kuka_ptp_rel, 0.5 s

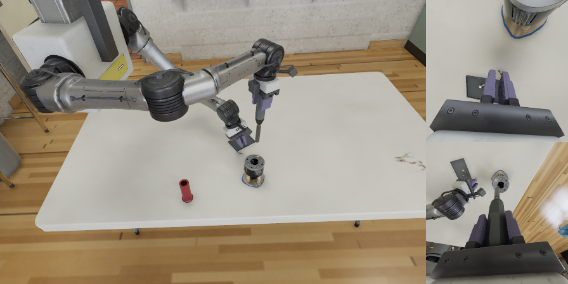R joints 95 7 -95 59 97 -90 9, 635 -12 396, -2 -1 -100, 69 -73 0, 32. L joints 29 14 -43 86 20 -78 -12, 558 83 91, 37 -11 -92, -75 -62 -23, 10. Torso joints 440. Base. Camera 669 -725 940, -20 67 -72, 97 23 -6

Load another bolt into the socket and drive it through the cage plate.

R: PTP_REL {A1 -0.13, A2 0.54, A3 0.09, A4 -0.74, A5 -0.20, A6 -0.13, A7 -1.26}
R: GRIP(10.1)
L: PTP_REL {A1 1.05, A2 -8.62, A3 10.14, A4 -11.65, A5 -2.64, A6 -10.28, A7 24.78}
